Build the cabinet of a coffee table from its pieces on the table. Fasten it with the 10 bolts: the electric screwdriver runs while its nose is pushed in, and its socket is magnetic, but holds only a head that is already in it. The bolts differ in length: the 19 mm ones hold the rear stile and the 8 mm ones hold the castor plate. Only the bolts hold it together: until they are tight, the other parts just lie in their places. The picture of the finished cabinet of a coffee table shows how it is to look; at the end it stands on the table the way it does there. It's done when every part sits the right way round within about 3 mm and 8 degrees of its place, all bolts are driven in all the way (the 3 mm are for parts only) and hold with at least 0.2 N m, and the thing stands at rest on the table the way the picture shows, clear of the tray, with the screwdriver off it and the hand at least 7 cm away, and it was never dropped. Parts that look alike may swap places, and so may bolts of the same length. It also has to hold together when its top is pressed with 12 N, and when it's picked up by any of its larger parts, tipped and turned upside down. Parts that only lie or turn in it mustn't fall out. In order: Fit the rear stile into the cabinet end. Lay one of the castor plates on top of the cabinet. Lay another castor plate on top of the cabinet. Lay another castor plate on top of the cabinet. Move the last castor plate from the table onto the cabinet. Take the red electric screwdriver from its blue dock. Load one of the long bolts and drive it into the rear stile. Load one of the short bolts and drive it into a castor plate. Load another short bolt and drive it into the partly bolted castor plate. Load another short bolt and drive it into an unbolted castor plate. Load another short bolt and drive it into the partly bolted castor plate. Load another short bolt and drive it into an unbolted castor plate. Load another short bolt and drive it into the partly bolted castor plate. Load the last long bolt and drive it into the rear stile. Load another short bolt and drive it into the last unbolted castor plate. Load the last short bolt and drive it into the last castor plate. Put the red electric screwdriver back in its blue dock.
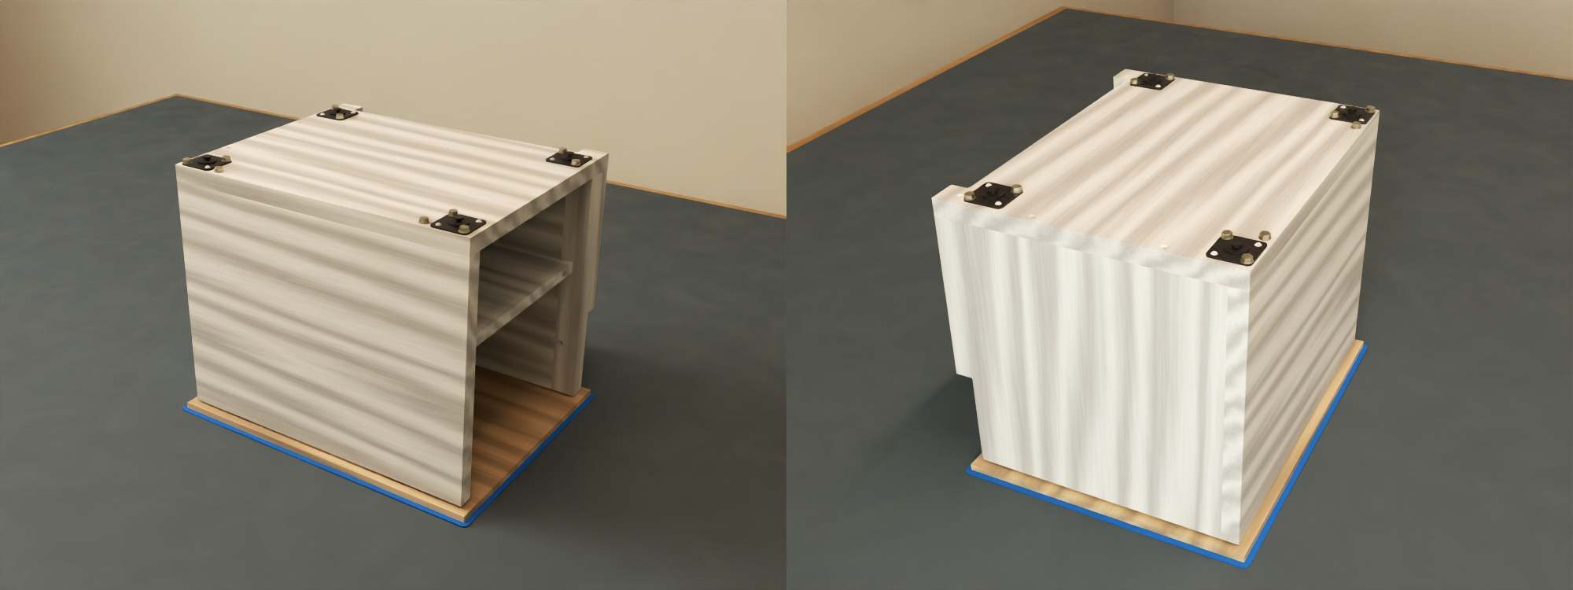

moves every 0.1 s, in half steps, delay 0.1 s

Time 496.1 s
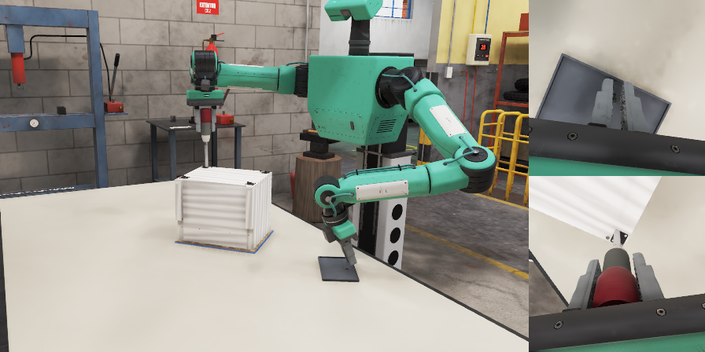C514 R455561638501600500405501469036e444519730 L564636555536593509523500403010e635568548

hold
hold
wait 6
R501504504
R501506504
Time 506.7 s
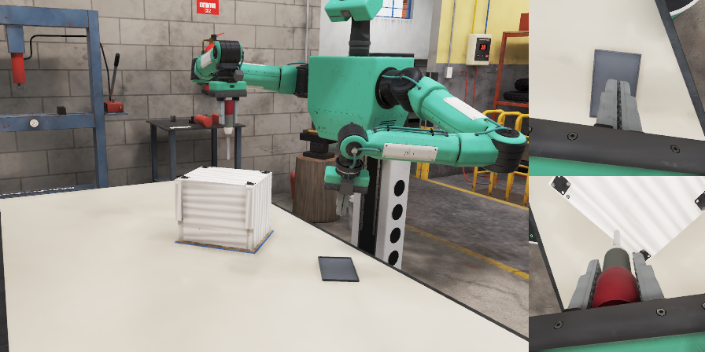C514 R479553630500600501423501436036e447514715 L554602564495594535600503506002e649556546

R589492471499456498500 L463482545529418470500
R589494471499456498500 L462486547530420468500
R590500472499456498500 L461490550529420466500
R587498471498458501500 L462488547530422462500
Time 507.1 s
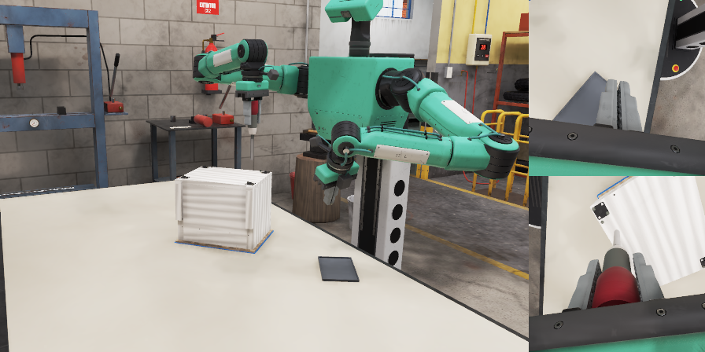C514 R498553623501600501449501414036e452513701 L546598573489586549577476559002e644560546

R585498472498460501500 L464488547533426458500
R570504476500468500500 L466492546533428457500
R555512481499476498500 L468494547534430454500
R536516489499484498500 L467496550535432452500
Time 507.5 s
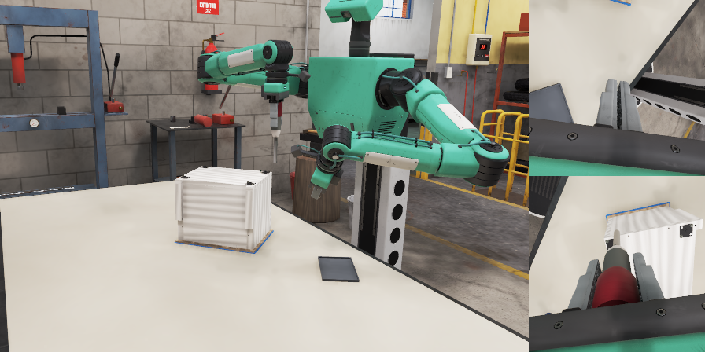C514 R514554617500600501473501404036e457513688 L538596582484577562523442578002e639564547

R520514498500490500500 L467498550537436449500
R509512501 L470502551537438445500e478516505
R504508501 L473504550539440444500
R502504501 L473504550539444442500
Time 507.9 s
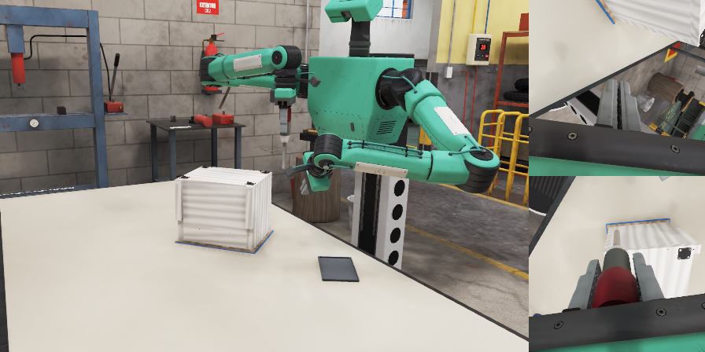C514 R518557616500600501479501402036e458515686 L531597593480565573464426556002e635568548

L474504552542446439500
L475500549541450437500
L477496553541452435500
L478488553541456435500
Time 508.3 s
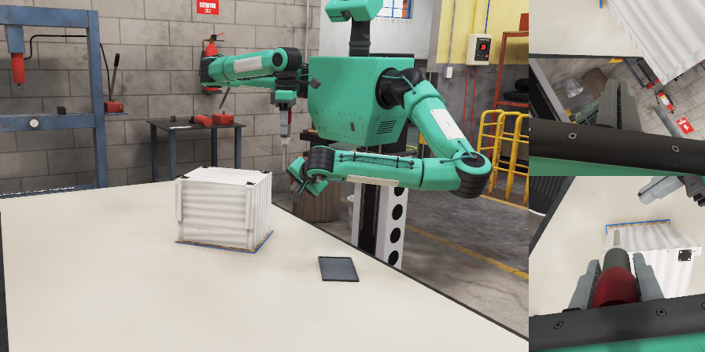C514 R518558616500600501479501402036e458515686 L525598603475551582419443511002e631573549

L478482553541460437500
L482482545537468445500
L488484537530476455500e487502500
L494488527522484468500
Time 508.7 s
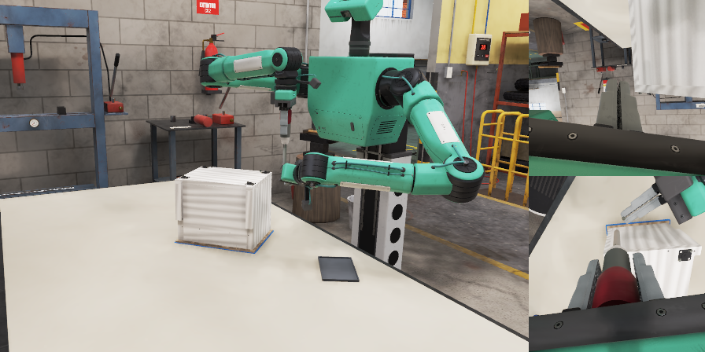C514 R518558616500600501479501402036e458515686 L521595612472539588404480478002e628575550

L495490518513490479500
L497494511505494490500
hold
L501498502500500500500
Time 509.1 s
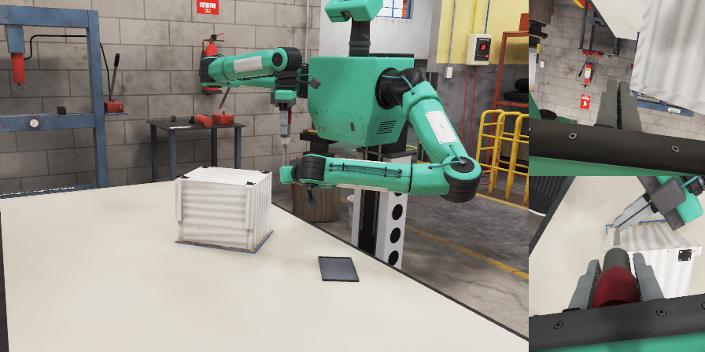C514 R518558616500600501479501402036e458515686 L519593616470534589405500468002e627574550

hold
hold
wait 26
R502498501
R504504501
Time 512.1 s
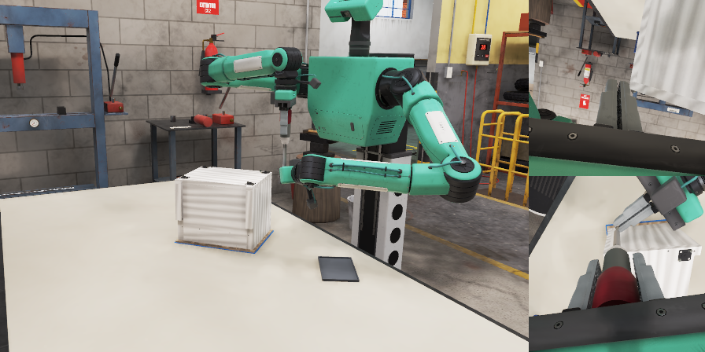C514 R518558616500600501479501402036e459515686 L519593616470534589405500469002e627574550

R506508500
R504508501
R503506503
R501504504
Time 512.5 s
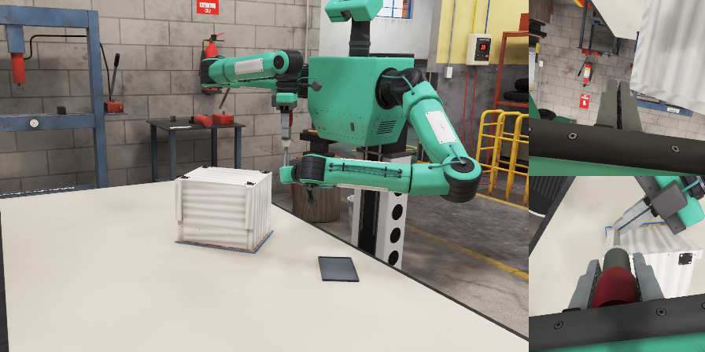C514 R519560615500600501479501402036e459516685 L519593615470533589405500469002e627574550

R499502504498510501500
R499500502500532500500
R501498504500550500500
R501498504500562500500
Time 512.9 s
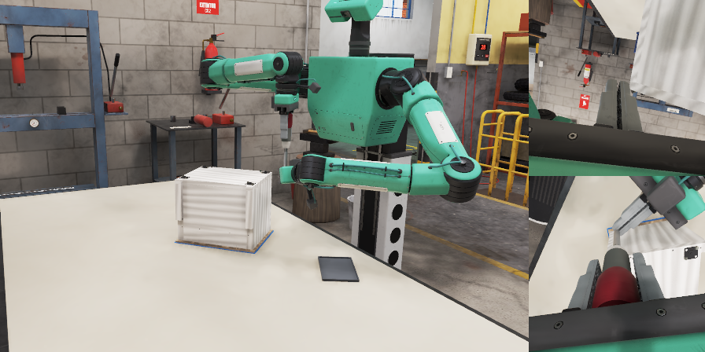C514 R519561615501600501459501409036e459516685 L519594616470534589405500469002e627574550

R501498504498564501500
R499498504500564500500
R499498504500564500500
R501498504501566502500
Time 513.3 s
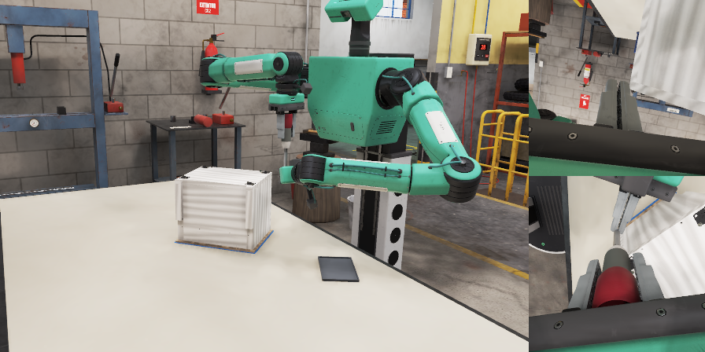C514 R519561615501600501426501433036e459515685 L519593616470534589405500469002e627574550

R501496504501566502500
R501496504501566502500
R499496504500566500500
R499496502501564502500
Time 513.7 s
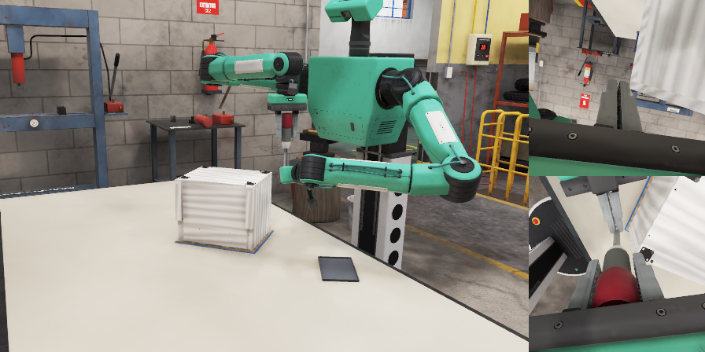C514 R519561616501600501403501476036e459513686 L519593616470533590405500469002e627574550

R501496502501548502500
R501498502501512502500
R501498502500488500500
R499496504500488500500
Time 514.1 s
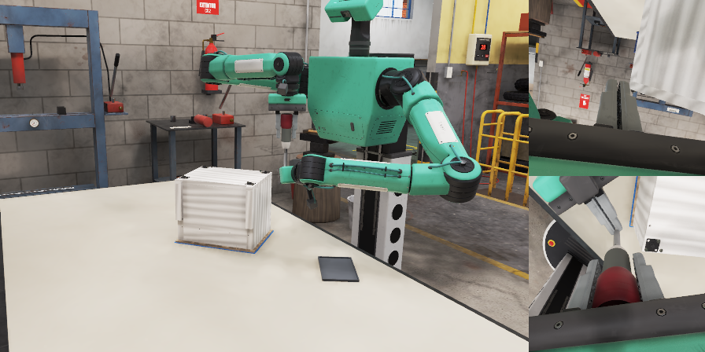C514 R519562615501600501400501498036e459512686 L519593615470534589405500469002e627574550

hold
hold
hold
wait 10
L503498503500500500515
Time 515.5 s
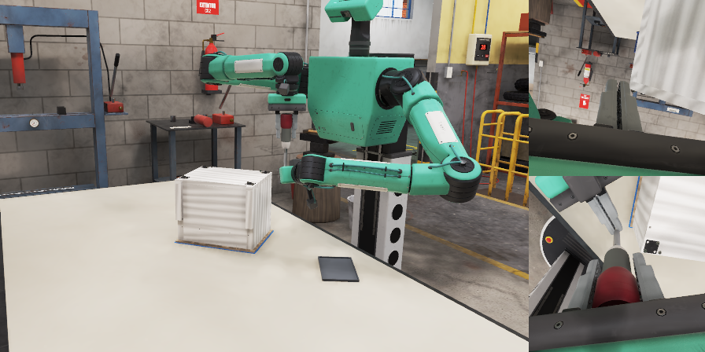C514 R519561615501600501400501496036e459513686 L519593616470533589405500469002e627574550

L503500503500500500508
hold
L499498502
hold
